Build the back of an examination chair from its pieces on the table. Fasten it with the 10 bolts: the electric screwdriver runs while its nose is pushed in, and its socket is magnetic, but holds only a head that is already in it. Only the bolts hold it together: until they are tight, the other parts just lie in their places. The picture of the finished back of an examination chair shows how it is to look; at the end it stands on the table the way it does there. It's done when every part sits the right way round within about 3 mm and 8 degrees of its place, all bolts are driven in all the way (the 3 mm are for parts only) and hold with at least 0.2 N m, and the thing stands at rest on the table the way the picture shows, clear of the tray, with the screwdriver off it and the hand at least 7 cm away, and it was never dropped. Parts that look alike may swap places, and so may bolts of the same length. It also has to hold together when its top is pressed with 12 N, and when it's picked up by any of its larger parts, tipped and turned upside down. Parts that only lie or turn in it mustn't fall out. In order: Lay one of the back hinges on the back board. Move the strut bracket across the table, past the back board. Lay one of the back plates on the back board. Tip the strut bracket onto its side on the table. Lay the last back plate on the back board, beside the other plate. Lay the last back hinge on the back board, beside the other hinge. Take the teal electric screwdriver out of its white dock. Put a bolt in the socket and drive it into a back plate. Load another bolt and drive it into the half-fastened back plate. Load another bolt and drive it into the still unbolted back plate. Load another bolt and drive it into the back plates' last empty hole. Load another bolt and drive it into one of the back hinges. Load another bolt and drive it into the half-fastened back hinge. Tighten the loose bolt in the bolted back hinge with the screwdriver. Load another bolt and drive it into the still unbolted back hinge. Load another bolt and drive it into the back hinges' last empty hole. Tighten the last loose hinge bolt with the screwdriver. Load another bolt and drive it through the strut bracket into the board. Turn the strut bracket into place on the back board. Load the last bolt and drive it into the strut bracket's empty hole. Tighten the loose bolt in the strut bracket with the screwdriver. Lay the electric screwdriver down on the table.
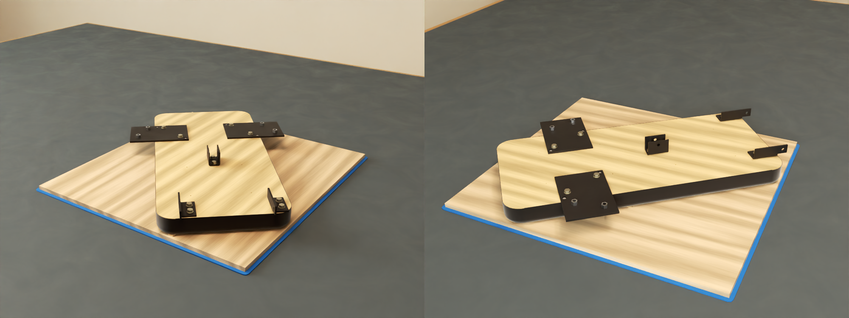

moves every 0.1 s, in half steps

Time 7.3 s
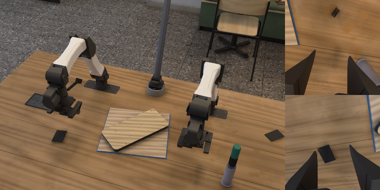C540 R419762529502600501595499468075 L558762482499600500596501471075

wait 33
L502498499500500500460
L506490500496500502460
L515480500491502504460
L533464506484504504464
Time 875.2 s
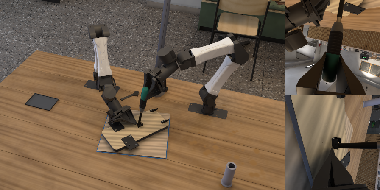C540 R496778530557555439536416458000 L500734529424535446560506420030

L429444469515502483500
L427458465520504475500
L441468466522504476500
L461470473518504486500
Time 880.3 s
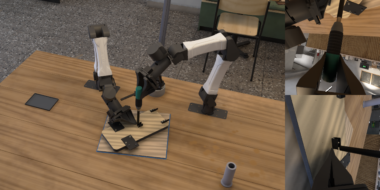C540 R496778530558555439536416458000 L495729526426546451559508420030

L486458497
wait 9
L488464496
hold
hold
hold
hold
hold
hold
hold
L490462496
L496450495497500519500
L504438494499500520500
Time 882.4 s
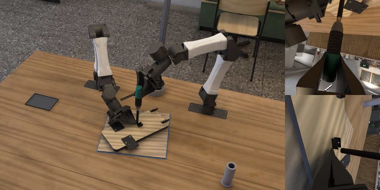C540 R496778530558555439536416458000 L495728526426545451559509419030

L510446494502500516500
L512460493503500514500
L502458495499500518500
L491450495495500524500
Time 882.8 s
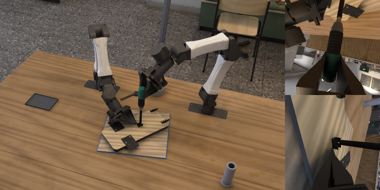C540 R496778530558555439536416458000 L498729525426548453558511419030

hold
hold
L490462496
hold
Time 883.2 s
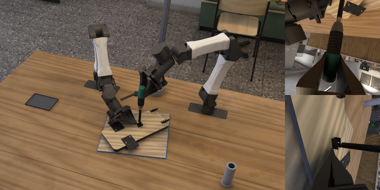C540 R496778530558555439536416458000 L498728525425547453558512419030

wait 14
L487460495
L484464493495500515500
L481468490
L479470491496500512500
L479472491
L479470491496500512500
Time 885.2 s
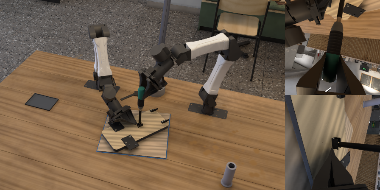C540 R496778530558555439536416458000 L497730525426548453558511419030

L479468491
L482468492495500513500
L482468492
hold
hold
L484468492496500512500
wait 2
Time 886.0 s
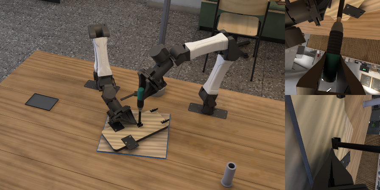C540 R496778530558555439536416458000 L497730525426548454558511419030

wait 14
L485468491
L496472484491498510500
L508476477490496506500
L513486473488494503500
L519492468487492499500
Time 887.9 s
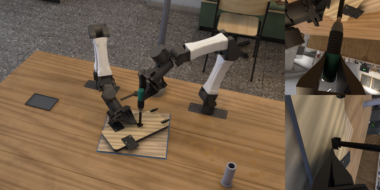C540 R496778530558555439536416458000 L498731524426549453558510419030

L519492468486492497500
L518492469486494497500
L516490470484498498500
L514490471482506499500
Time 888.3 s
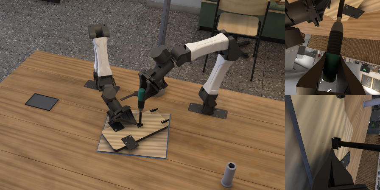C540 R496778530558555439536416458000 L498731524425548455557511418030

L511488469480522499500
L509488470478534500500
L504486468477540501500
L499486466477542501500
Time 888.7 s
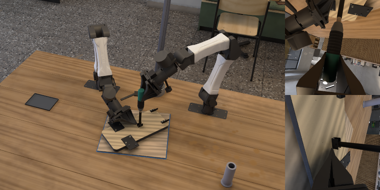C540 R496778530558555439536416458000 L498731524415546474534508406030

L499490466479542502500
L499494466480540499500
L502494467480528499500
L502494467483514500500
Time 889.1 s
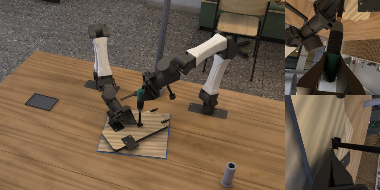C540 R496778530558555439536416458000 L497731524410544499503505400030

L502494469483502500500
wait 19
L498492475487494501500
L497490493493498503500
L494488511498502505500
L495490524505506507500
L493490531509510507500
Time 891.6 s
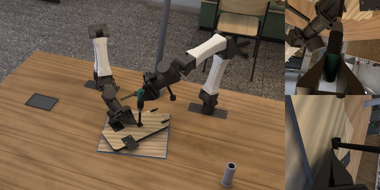C540 R496778530558555439536416458000 L497731525410543504498506400030

L493490531511510506500
L493490531511508506500
L492488529511502506500
L492488527513492505500
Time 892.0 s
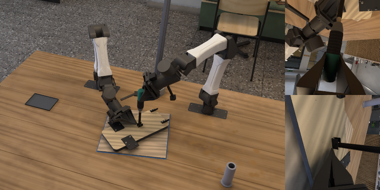C540 R496778530558555439536416458000 L497730525410543501502506400030

L489486526516476507500
L487484527516464507500
L485484528518460508500
L483484526518458508500
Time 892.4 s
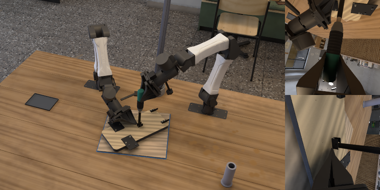C540 R496778530558555439536416458000 L497731524414545476532510406030

L480484525518458508500
L478486526518464508500
L478486526516476508500
L478484526515490509500
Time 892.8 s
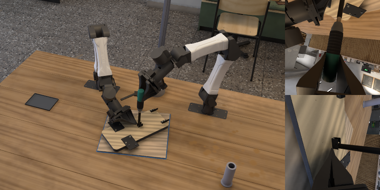C540 R496778530558555439536416458000 L496731524424547455556512418030

hold
L478482526
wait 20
L485492521510506509500
L500514511506504500500
L516542507504502488500
L531574513507502474500
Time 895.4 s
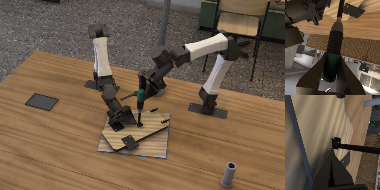C540 R496778530558555439536416458000 L497731524425548454558512419030

L546604522512504461500
L565630527517504448500
L577646529520504438500
L583642522517500437500
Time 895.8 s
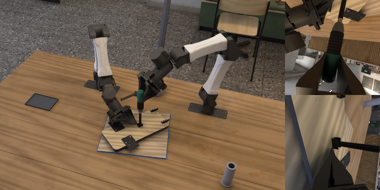C540 R497778529558555439535416458000 L497735526426551457556511418030

L562596514512498456500
L524522495504496488500
L500474485497496508500
L494472485497496510500
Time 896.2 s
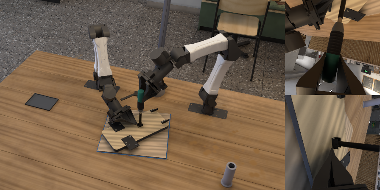C540 R497778529558555439535416458000 L497734525425549456556512418030

L495474489497496510500
L494474490
L494474490
hold
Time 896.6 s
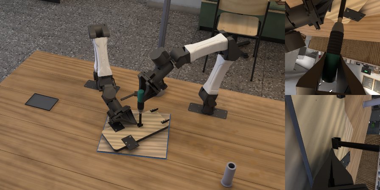C540 R497778529558555439535416458000 L497733525425549456556512418030

hold
hold
hold
hold
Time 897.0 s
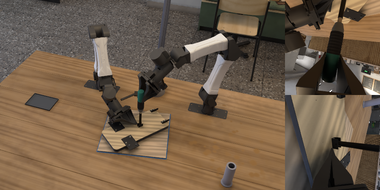C540 R497778529558555439535416458000 L497733525425549456556512418030

hold
hold
hold
hold
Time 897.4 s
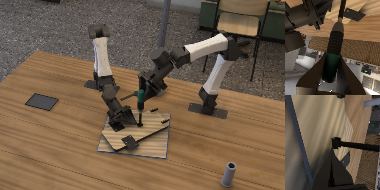C540 R497778529558555439535416458000 L497733525425549456556512418030

hold
hold
hold
hold
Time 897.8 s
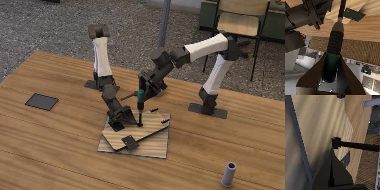C540 R497778529558555439535416458000 L497733525425549456556512418030

hold
hold
hold
hold
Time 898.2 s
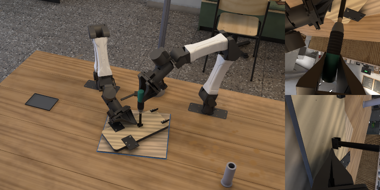C540 R497778529558555439535416458000 L497733525425549456556512418030

hold
hold
hold
hold
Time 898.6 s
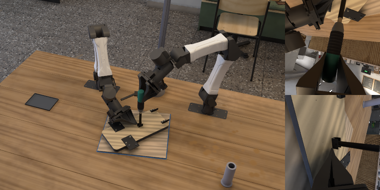C540 R497778529558555439535416458000 L497733525425549456556512418030

L495474493495496509500
L498472501492500507500
L500470506
L503466507490500508500
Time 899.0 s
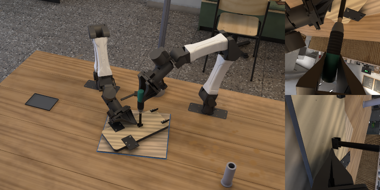C540 R497778529558555439535416458000 L497733526425549456555511417030

L510458513485500517500
L525446524478498535500
L533438528475496545500
L521438520479498539500
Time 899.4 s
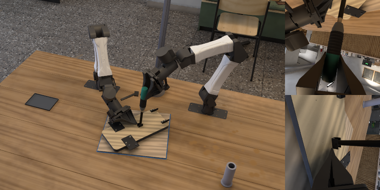C540 R497778529558555439535416458000 L501732530421537451555509417030

L497446508488498522500
L472456496497498503500
L458466487505500487500
L452480478513500473500
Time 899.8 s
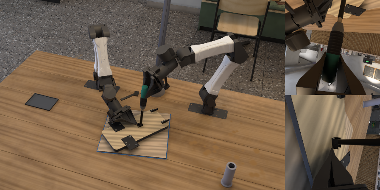C540 R497778529558555439535416458000 L499732530423541451556505417030

L459490478519502468500
L474498478523502471500
L491498484518502482500
L509488496510500498500
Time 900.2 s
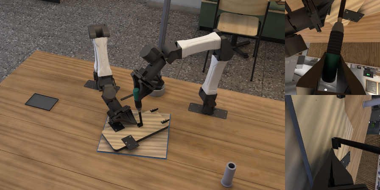C540 R497778529558555439535416458000 L493733525432560458556505417030

L520478507498500516500
L526468515485498532500
L518464512481496538500
L496468502486496529500
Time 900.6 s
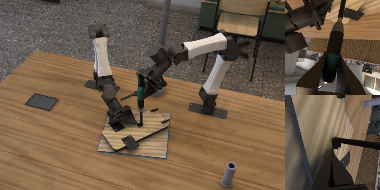C540 R497778529558555439535416458000 L497732528426550455556507417030

L482468492
L479466491492498518500
hold
hold
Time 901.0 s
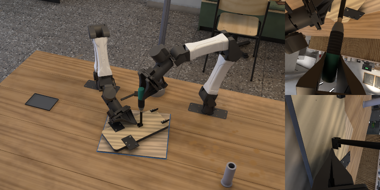C540 R497778529558555439535416458000 L497732528426548454556507417030

L479464491
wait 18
L482464492494498517500
L487464495
L491464499495500515500
L494466500
L502470504493500516500
L521472513487500527500
L534474521484500535500
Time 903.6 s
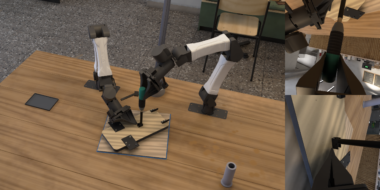C540 R497778529558555439535416458000 L499732529424544453556508417030

L527476519484498530500
L506476515490498517500
L479478502497500499500
L461480490505502485500
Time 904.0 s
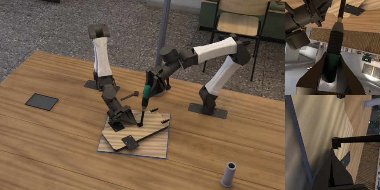C540 R497778530558555439535416459000 L502733532422536450556507418030

L449484480514504475500
L448488474519504473500
L456490471521502476500
L471490475518502486500
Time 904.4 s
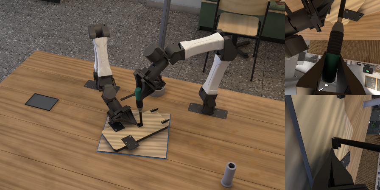C540 R497778529558555439535416458000 L494733526430557456556505417030

L492482486509502501500
L508472499500500517500
L521464513487498531500
L525458520479496539500
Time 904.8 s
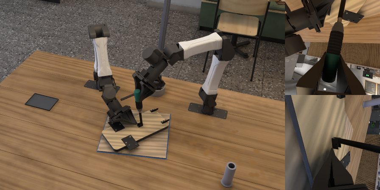C540 R497778529558555439535416458000 L495733526429555457556508417030

L510456509483496533500
L492454497
L484454493
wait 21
L497484499497500508500
L519538510501502487500
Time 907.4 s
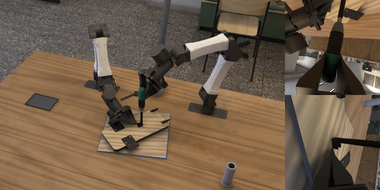C540 R497778529558555439535416458000 L498733528426549454556507417030

L547592520505502464500
L579636528509504442500
L595656531511504433500
L595652531
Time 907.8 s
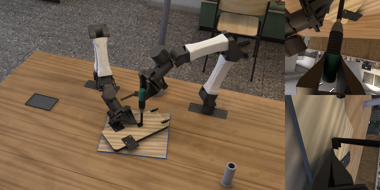C540 R497778529558555439535416459000 L499736529427550454556506417030

L591650528
L589652527515506431500
L588652525
hold
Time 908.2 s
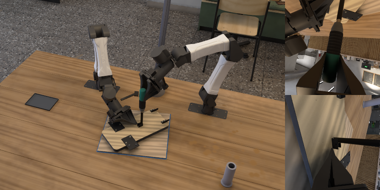C540 R497778529558555439535416459000 L499736529426549453556506417030

hold
hold
hold
hold
